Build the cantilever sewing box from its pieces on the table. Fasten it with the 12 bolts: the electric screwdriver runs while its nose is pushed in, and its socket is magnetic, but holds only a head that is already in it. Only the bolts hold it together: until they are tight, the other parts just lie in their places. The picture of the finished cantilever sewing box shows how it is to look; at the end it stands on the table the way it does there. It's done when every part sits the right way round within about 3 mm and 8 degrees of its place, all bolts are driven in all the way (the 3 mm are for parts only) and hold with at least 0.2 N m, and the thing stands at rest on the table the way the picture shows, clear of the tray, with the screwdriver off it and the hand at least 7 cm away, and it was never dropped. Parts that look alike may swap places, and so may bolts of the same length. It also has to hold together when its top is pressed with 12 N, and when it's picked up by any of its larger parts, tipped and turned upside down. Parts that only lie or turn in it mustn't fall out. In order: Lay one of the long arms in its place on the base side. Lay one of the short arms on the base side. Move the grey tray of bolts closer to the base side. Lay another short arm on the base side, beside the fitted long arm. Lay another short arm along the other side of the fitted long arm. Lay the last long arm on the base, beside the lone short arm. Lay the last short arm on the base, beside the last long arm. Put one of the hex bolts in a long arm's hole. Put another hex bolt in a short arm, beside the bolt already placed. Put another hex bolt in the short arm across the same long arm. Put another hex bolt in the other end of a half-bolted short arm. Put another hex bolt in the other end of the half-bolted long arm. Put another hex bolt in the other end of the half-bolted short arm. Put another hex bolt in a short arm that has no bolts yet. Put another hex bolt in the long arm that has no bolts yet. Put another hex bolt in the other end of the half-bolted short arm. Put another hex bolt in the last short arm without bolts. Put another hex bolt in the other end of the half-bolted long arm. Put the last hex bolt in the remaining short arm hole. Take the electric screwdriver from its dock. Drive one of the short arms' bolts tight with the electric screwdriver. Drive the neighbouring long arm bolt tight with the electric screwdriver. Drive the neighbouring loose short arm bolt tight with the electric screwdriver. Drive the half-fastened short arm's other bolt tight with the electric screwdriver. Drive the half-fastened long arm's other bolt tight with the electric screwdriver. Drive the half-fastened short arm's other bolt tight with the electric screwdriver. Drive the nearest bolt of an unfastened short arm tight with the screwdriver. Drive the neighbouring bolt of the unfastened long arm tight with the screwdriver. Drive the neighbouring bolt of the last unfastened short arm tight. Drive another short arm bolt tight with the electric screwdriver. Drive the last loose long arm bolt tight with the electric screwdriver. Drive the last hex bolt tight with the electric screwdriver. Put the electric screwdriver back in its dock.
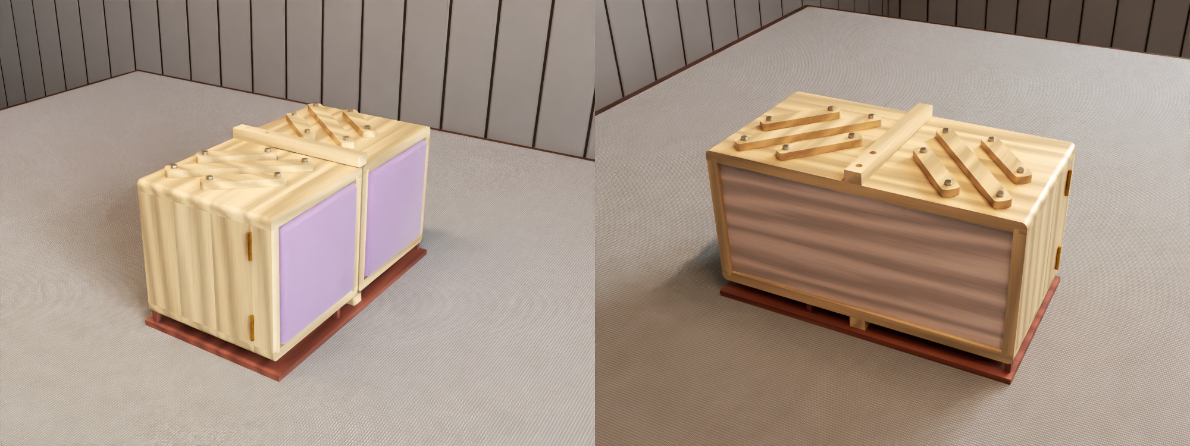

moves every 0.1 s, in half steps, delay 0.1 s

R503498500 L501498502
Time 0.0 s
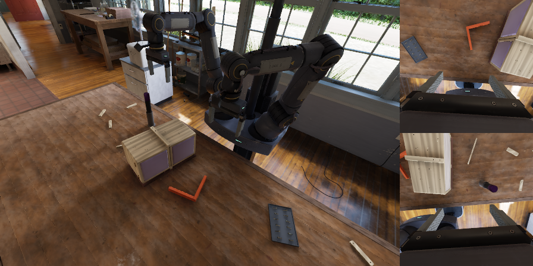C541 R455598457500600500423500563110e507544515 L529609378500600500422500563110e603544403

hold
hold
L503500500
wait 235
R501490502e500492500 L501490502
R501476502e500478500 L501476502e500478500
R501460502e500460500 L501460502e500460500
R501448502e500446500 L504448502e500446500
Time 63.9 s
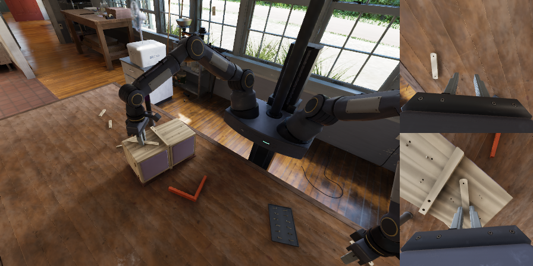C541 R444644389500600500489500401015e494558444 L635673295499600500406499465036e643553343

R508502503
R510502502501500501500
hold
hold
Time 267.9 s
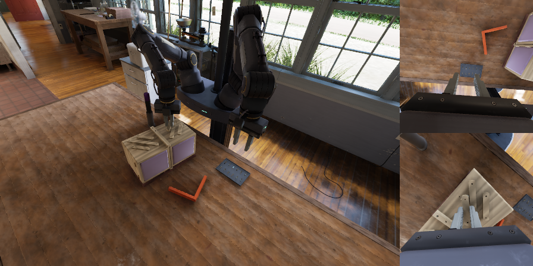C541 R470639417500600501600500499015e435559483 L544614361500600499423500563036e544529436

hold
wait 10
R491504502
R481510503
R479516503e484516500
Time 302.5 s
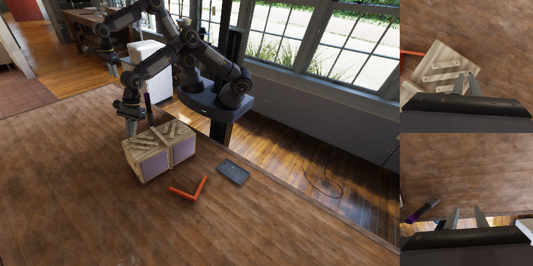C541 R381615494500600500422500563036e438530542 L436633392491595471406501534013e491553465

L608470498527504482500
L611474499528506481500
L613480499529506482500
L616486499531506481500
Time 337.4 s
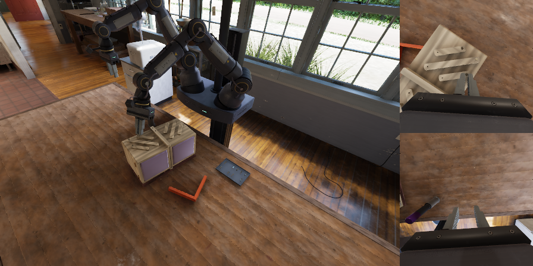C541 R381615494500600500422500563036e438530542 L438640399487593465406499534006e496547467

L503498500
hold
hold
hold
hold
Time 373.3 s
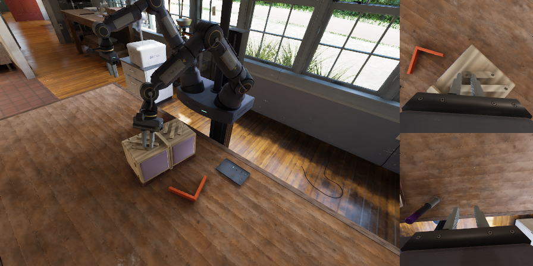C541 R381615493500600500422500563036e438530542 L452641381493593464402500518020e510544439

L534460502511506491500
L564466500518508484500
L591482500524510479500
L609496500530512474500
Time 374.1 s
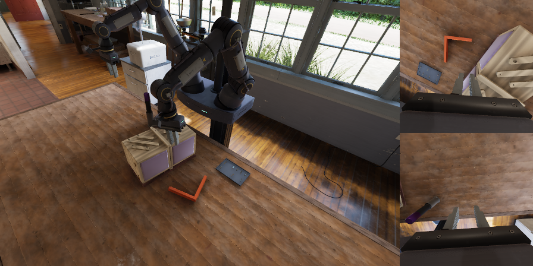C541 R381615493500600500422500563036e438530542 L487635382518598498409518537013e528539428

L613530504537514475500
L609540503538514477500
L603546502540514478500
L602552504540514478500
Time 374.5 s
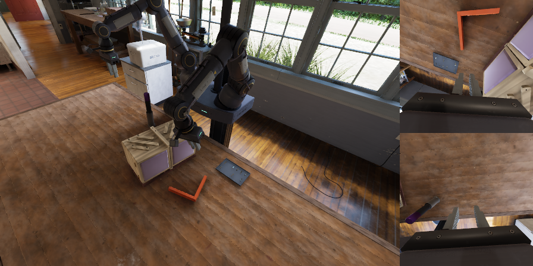C541 R381615493500600500422500563036e438530542 L510643382535591522417520552013e531546419

L596558503538512480500
L593566503538512480500
L589568504539512481500
L586568504539510484500
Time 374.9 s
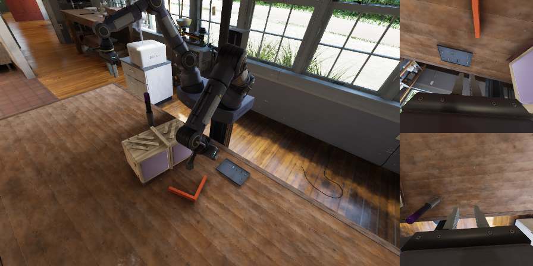C541 R381615493500600500422500563036e438530542 L526655382548578539423516562013e531555410

L588570506539508484500
L583566504538508485500
L574560502535508488500
L558550499528506489500
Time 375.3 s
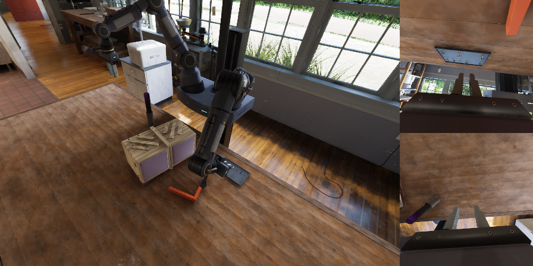C541 R381615493500600500422500563036e438530542 L544669383558559556429505570013e532574400

L535540501516504494500
L517530501506502498500
L506514500
L501504502500500500500
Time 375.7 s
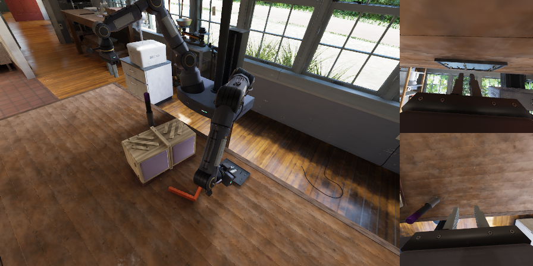C541 R381615493500600500422500563036e438530542 L550677383562550560430500572013e532588396

hold
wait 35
L504500505
L515504514500498500500
L525506523
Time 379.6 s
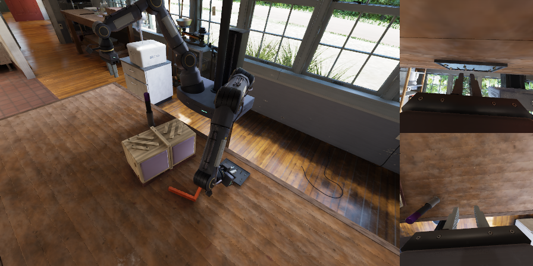C541 R381615493500600500422500563036e438530542 L550677383562551560430500572013e533587396

L528508526500498500500
L524508521500498500500
L518510514
L511510509
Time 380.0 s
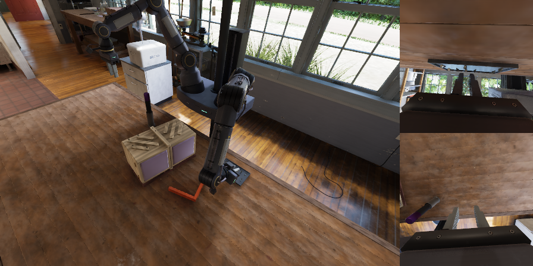C541 R381615493500600500422500563036e438530542 L555679387561550561429500571013e535586395

L508512506
L508512506
L505508506
L503502503
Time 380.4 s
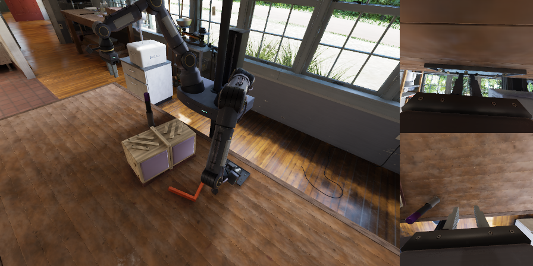C541 R381615493500600500422500563036e438530542 L557681389561550561429500571013e535587395

hold
L501500502500500500487
hold
hold
hold
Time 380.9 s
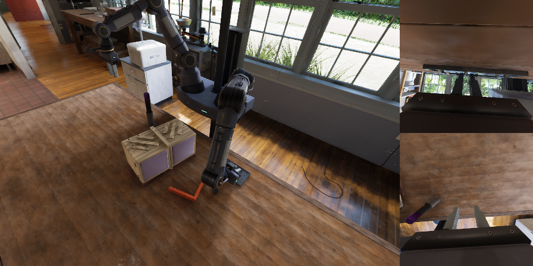C541 R381615493500600500422500563036e438530542 L557681389561550562429500570008e535587395

hold
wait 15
L500498500498500501500
L496486501497500503500
L487468501495500507500
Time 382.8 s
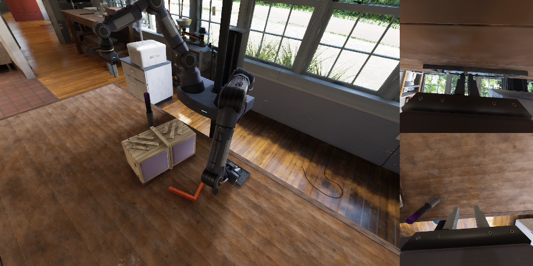C541 R381615493500600500422500563036e438530542 L557681389561550561429500570006e535587395

L469448501490502516500
L449434500484502525500
L438424502481502530500
L433424503480502531500
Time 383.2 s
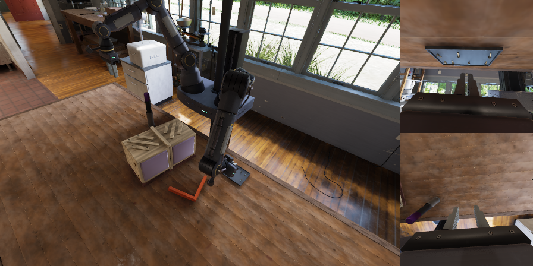C541 R381615493500600500422500563036e438530542 L547668389552566554430496572006e538568401

L430422503480504531500
L426420501478504533500
L423422504478504533500
L419424502478504533500
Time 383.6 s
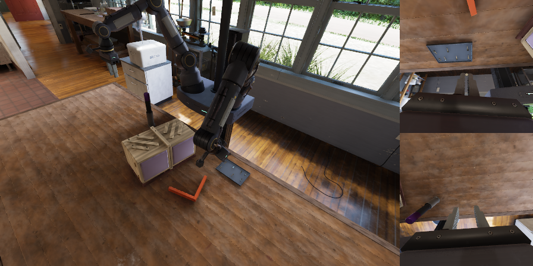C541 R381615493500600500422500563036e438530542 L534654389539582543433493574006e542553408

L413428502477506534500
L409432500475506535500
L406438500474506534500
L404446500474506534500
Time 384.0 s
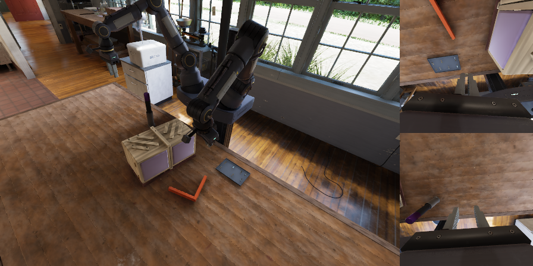C541 R381615493500600500422500563036e438530542 L513638389516596524439491579006e548537422

L397456498474506534500
L390468499472506535500
L385486497472506532500
L385498497472506532500
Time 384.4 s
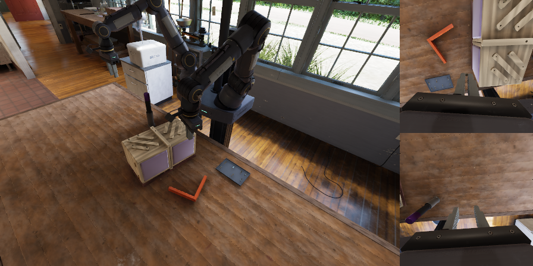C541 R381615493500600500422500563036e438530542 L490631388494600504445493583006e548534427

L385506497474506531500
L390512499473506529500
L405516498477506525500
L426518498480504520500
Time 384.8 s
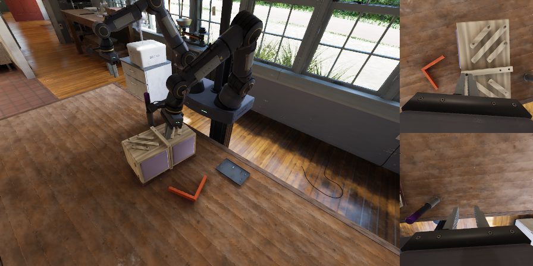C541 R381615493500600500422500563036e438530542 L467633388474596487450498586006e541535428

L458520497488502513500
L484522500
L500516500
L503506500498500501500
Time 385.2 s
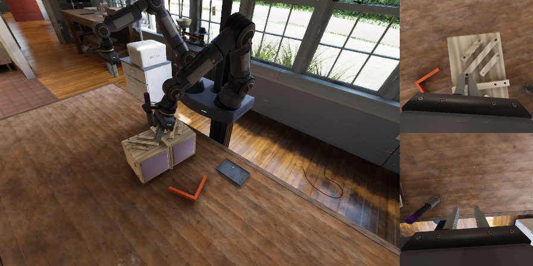C541 R381615493500600500422500563036e438530542 L462637388468593482451500587006e537536427

hold
hold
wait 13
L503502500
L504506502
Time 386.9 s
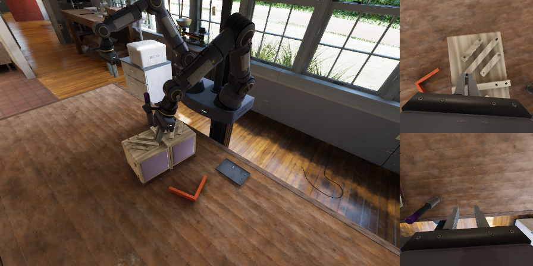C541 R381615493500600500422500563036e438530542 L462637388468593482451500587006e536536427

L504510502
L501508502
L501506502
L501504502
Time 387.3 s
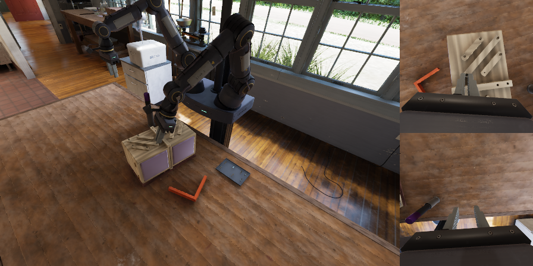C541 R381615493500600500422500563036e438530542 L462639388468593482451500587006e536537427

L501504502
L503502500
L503500500
hold
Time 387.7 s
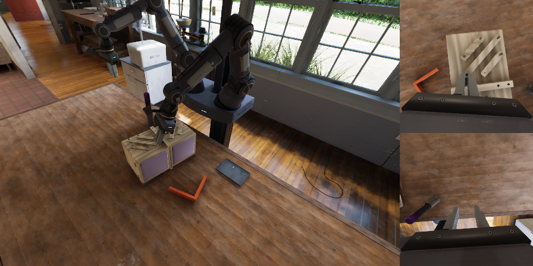C541 R381615493500600500422500563036e438530542 L462640388468593482451500587006e535537427

hold
hold
L503500500
L503502500
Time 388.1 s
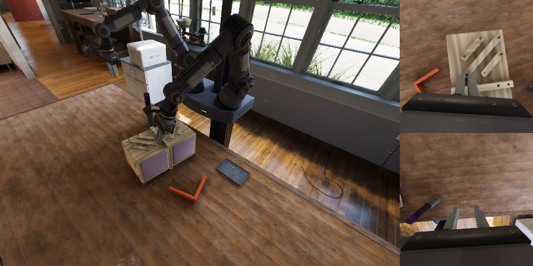C541 R381615494500600500422500563036e438530542 L462640388468593482451500587006e535537427

L503504500
hold
L503502500
hold
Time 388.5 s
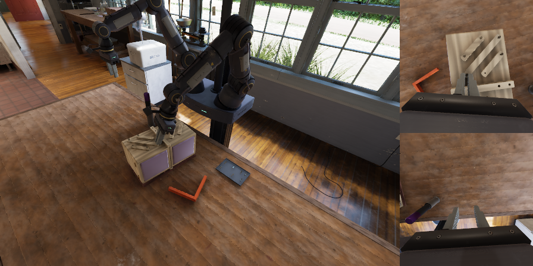C541 R381615494500600500422500563036e438530542 L462641388468593482451500587006e535537427

L503502500
L503502500
hold
hold
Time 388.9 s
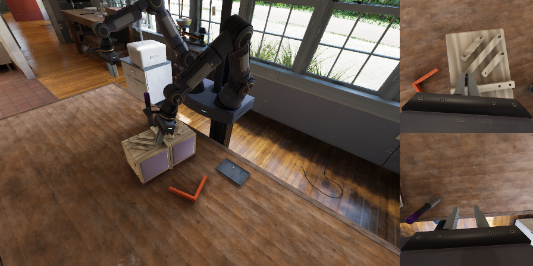C541 R381615494500600500422500563036e438530542 L462641388468593482451500587006e535538426

hold
hold
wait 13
L503500500500500500514
hold
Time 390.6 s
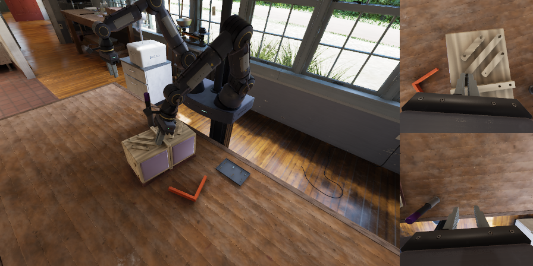C541 R381615494500600500422500563036e438530542 L462641388468593482451500587006e535538426

hold
hold
hold
L501486502500498500500
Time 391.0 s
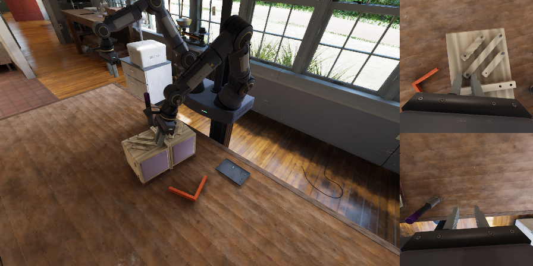C541 R381615493500600500422500563036e438530542 L462642388468593482451500587020e535538426

L503468500501494502493
L514458501502484506500
L531464502505470509500
L549476502508456515500
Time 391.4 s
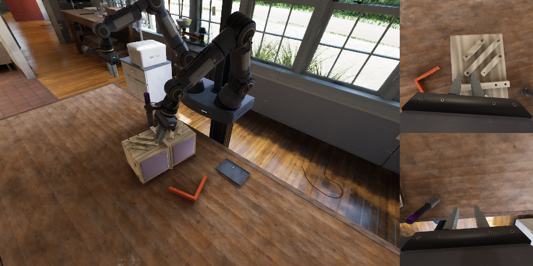C541 R381615493500600500422500563036e438530542 L463636388467592481444497583020e537535428

L565490501510448518500
L578498501511442522500
L578502504511440522500
L581504504513438523500
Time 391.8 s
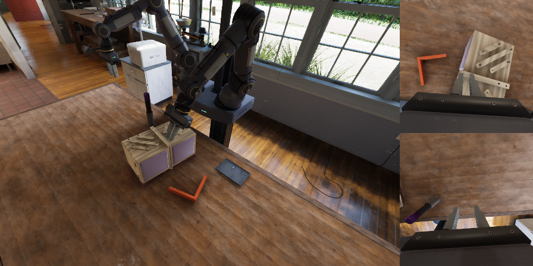C541 R381615493500600500422500563036e438530542 L477634388463589474418483555013e545529435

L579506502514440525500
L579506499514442528500
L577504499514444528500
L578504501515444529500
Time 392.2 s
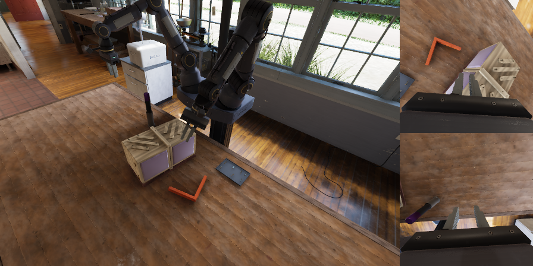C541 R381615493500600500422500563036e438530542 L495635388459584465409460509013e555525441

L576504502515444529500
L572506500515446529500
L569508500516448531500
L565510499515452532500
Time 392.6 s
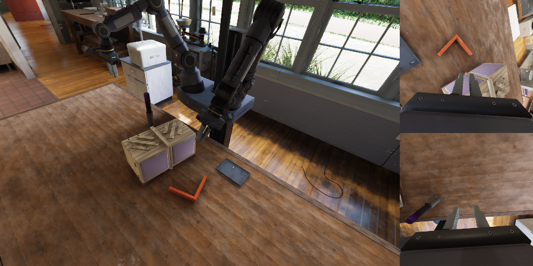C541 R381615493500600500422500563036e438530542 L508636388457580458421444475013e564524443

L561510500514456531500
L555512499514460528500
L555516499516458531500e535512491
L562522501519452537500
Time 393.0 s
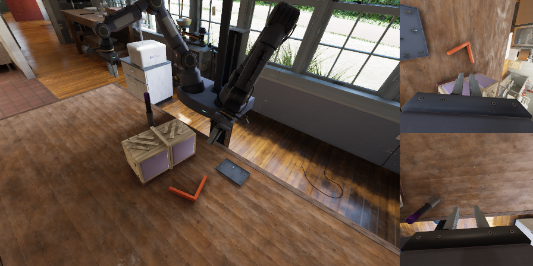C541 R381615493500600500422500563036e438530542 L520639388454575452447434447013e577527441

L562526504520452538500
L562530504520452541500
L559534501520452541500
L558540499521452542500
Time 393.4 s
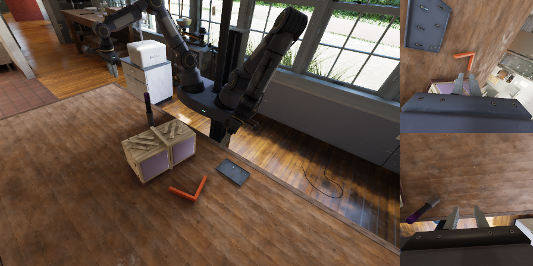C541 R381615493500600500422500563036e438530542 L532645388451569446488434426013e584531437

L554544501521454542500
L549548502521456542500
L547552502521458545500
L547558502523460547500
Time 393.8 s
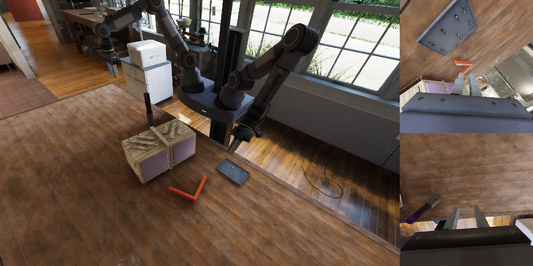C541 R381615493500600500422500563036e438530542 L544656388449561440537452420013e597545425

L544560501523460547500
L543560500523462547500
L540560500523464547500
L535556501520468541500
